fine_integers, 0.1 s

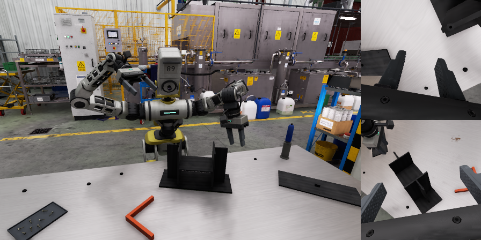R 392 -153 420, 62 57 -53, 68 -73 0, 110. L 526 224 202, 15 20 -97, -87 -44 -23, 44. Base. Camera 1197 -186 570, -92 21 -34, 22 97 1
39200,-15274,41966,-23082,-9062,-12739,11000,52554,22411,20212,-24686,14993,-381,4445,0,0,0

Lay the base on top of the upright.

39202,-15268,42034,-23073,-9061,-12754,11000,54117,27093,18382,-22952,16503,-44,4444,2,-3,-2
